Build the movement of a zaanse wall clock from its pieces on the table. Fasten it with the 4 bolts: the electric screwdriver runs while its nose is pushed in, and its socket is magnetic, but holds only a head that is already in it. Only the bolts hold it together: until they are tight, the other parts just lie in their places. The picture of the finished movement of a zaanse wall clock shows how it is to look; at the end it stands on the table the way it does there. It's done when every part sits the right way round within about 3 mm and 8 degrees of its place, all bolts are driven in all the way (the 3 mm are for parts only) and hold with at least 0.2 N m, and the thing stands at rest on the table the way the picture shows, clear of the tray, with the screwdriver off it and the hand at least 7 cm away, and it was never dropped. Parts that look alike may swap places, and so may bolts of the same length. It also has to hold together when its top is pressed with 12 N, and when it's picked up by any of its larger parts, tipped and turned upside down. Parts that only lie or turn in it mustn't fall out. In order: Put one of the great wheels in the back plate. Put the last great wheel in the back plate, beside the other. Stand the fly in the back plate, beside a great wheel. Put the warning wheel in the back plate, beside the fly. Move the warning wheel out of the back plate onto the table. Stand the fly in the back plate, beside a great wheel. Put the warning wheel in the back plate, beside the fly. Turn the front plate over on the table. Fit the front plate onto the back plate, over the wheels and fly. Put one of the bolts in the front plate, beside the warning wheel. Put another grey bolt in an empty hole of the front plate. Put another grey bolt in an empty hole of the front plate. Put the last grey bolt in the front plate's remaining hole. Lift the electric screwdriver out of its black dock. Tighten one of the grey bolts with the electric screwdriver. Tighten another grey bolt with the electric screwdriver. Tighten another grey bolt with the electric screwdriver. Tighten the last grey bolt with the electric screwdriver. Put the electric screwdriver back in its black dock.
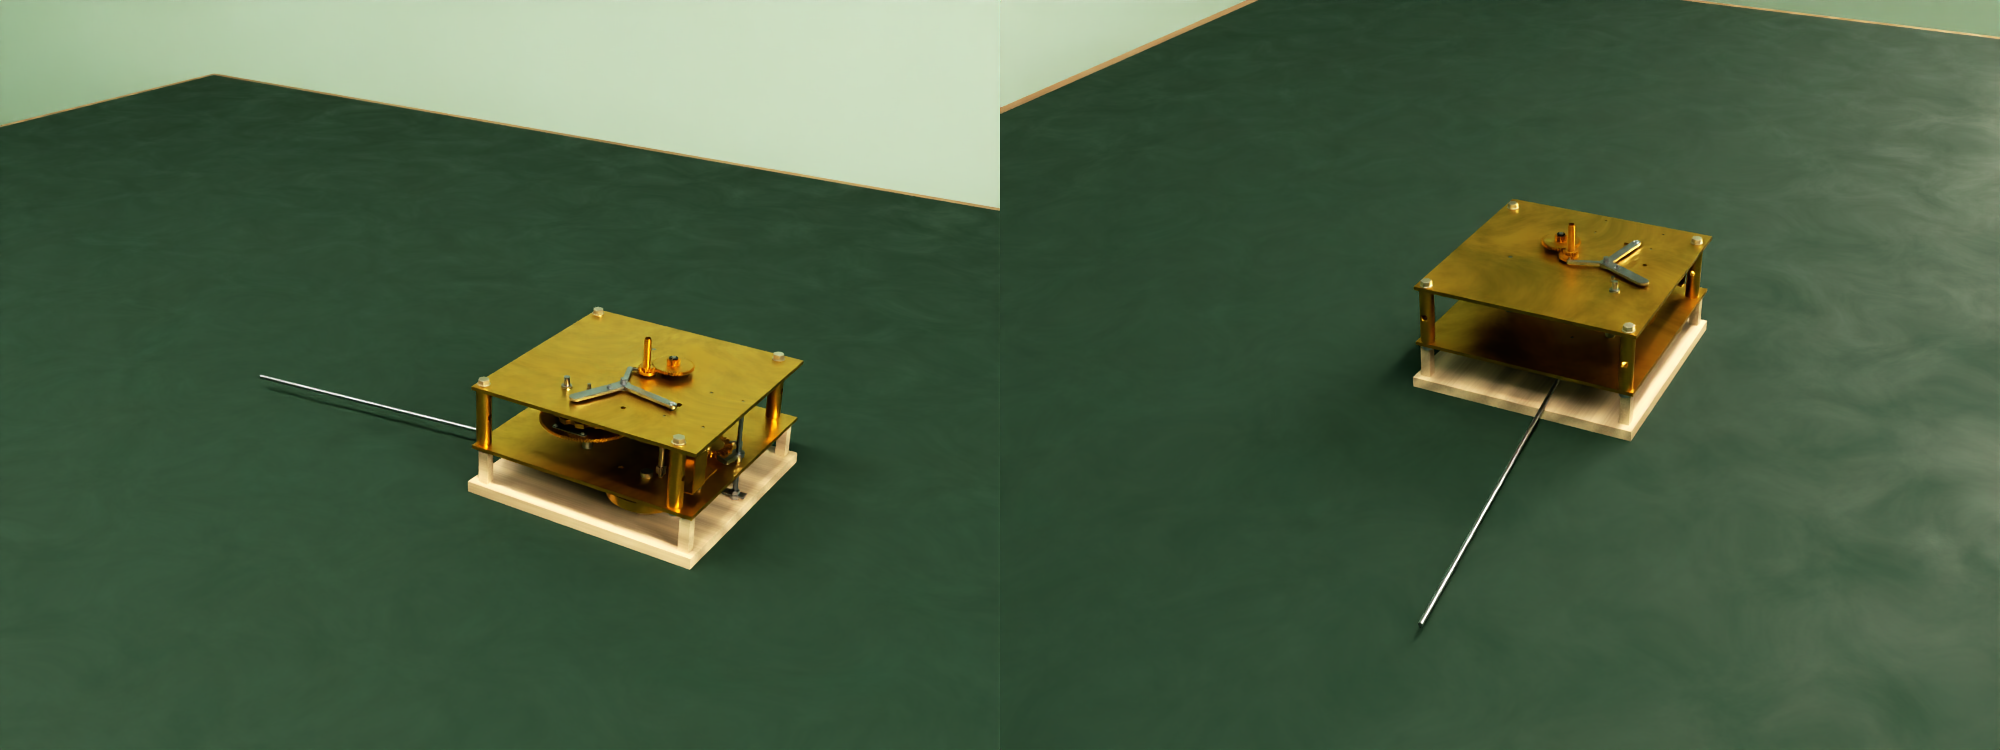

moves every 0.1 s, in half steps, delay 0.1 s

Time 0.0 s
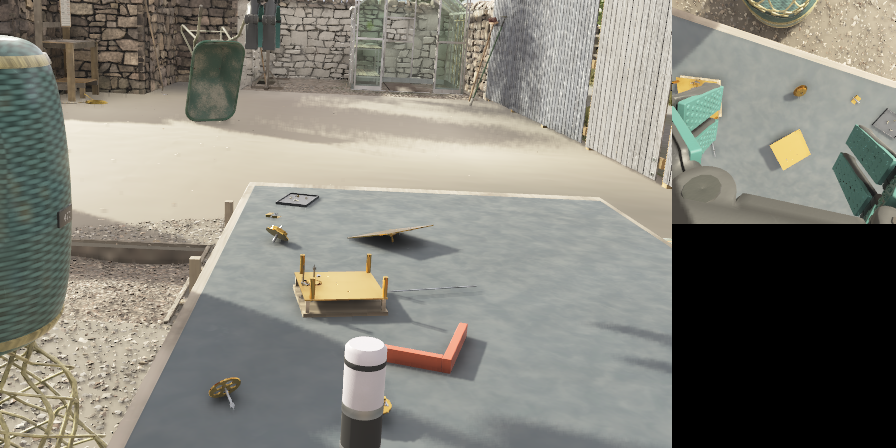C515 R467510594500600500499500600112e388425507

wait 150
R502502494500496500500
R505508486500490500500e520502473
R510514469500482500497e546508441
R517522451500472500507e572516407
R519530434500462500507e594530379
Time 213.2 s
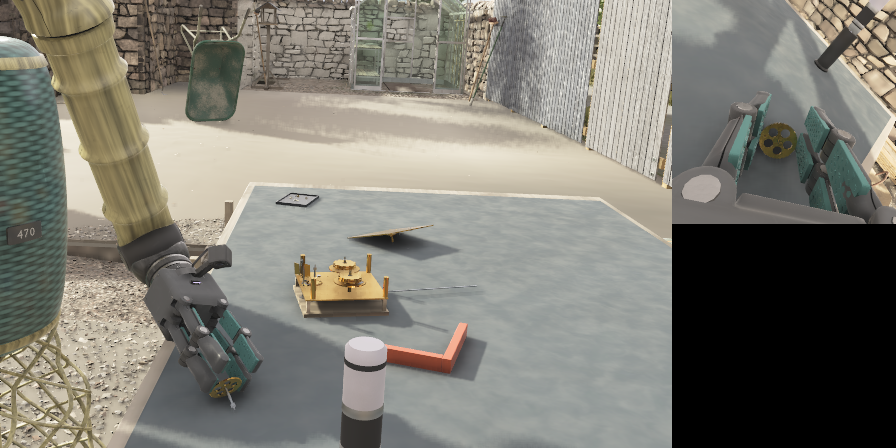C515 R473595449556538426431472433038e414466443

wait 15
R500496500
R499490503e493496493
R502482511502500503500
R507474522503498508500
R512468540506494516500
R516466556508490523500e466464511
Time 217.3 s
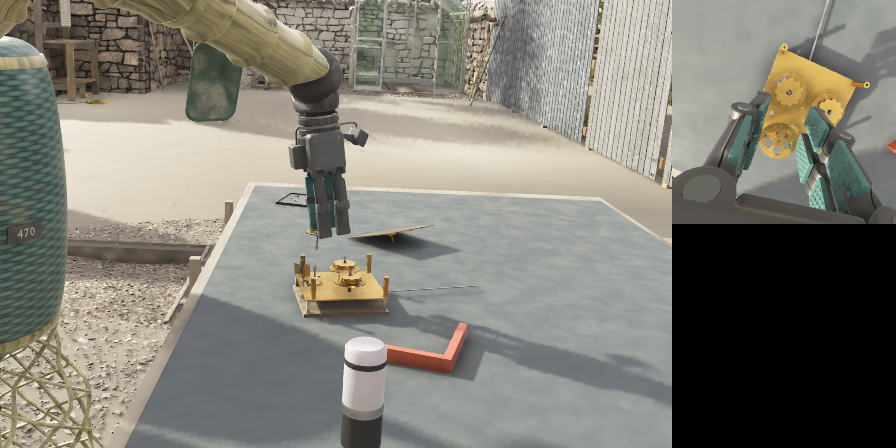C515 R500575539514599503530499404038e428482442

R498532501
R497522499e508514497
R499512498
hold
hold
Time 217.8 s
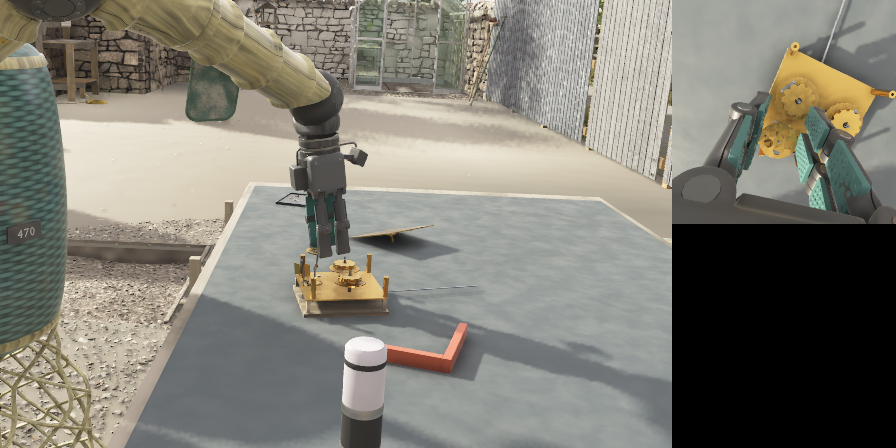C515 R501583540514599504531500405038e430486442

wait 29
R498502501
R498506501
R497508499
R497508499
R499506498
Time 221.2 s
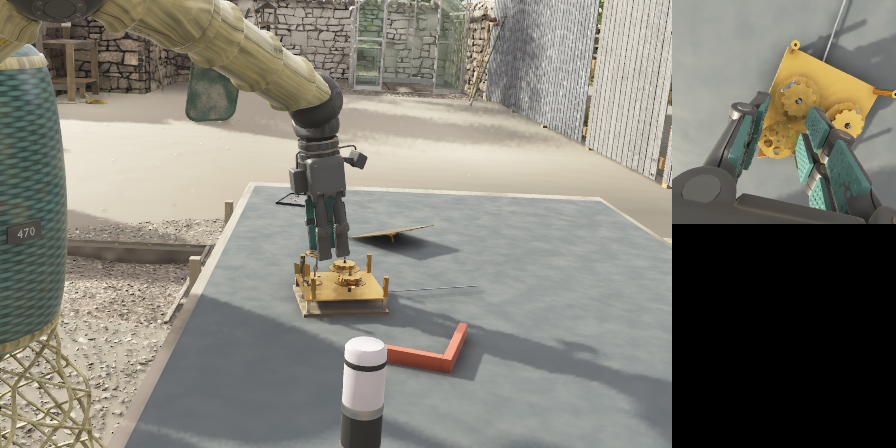C515 R500584540514599504531500405038e430487442

R500504500
hold
hold
R500500500
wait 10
R500502500
hold
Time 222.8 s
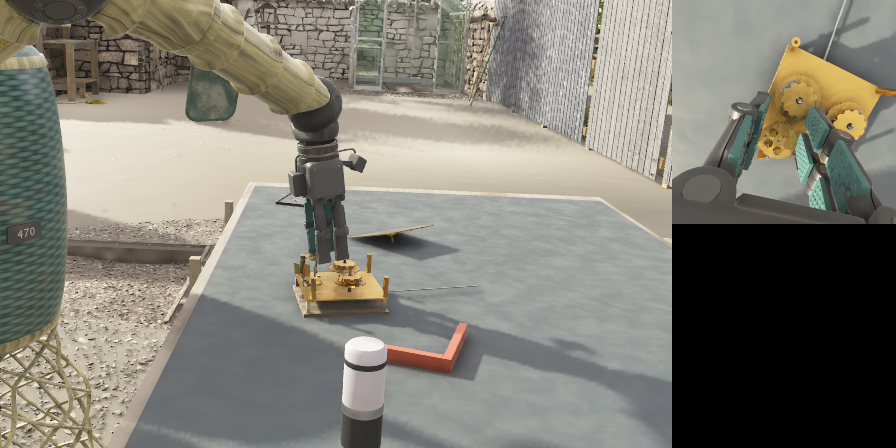C515 R500585539514599504531500405038e431487442

R498504501
hold
R500502500
R500502500
R501502502
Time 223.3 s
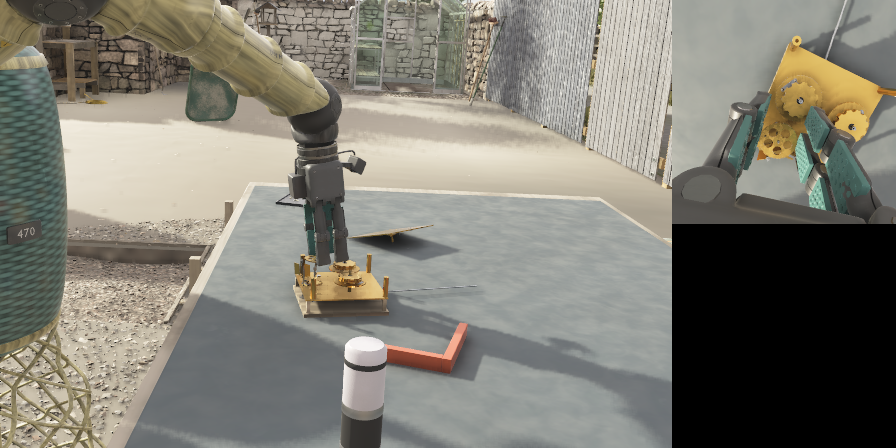C515 R500586539514599504531500405038e431487442

R501502502
R500502500
R500504500
R500500500
hold
hold
